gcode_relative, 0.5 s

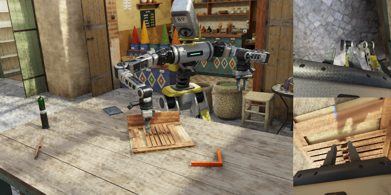R 404 -477 56, -1 0 -100, -97 26 1, 32. L 332 199 152, 1 0 -100, -18 -98 0, 32. Base. Camera 1699 -974 677, -89 35 -30, 38 92 -6

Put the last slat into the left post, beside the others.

T1 G91 G1 X-25.0 Y83.8 Z45.0 A-0.1 B-0.2 C12.4 S31.8
